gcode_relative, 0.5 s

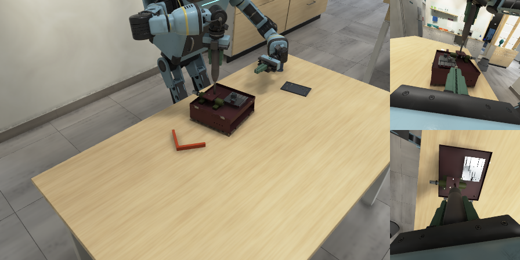R 425 -283 1066, 1 0 -100, 87 49 0, 36. L 465 0 926, -2 -100 -8, -100 2 1, 2. Base. Camera 1332 -1324 1768, -55 55 -62, 71 70 0

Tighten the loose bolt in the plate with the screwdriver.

T1 G91 G1 X0.4 Y-0.2 Z-4.8 A0.0 B0.0 C0.0 S0.0
T2 G91 G1 X0.0 Y0.0 Z0.0 A0.0 B0.0 C0.0 S0.0
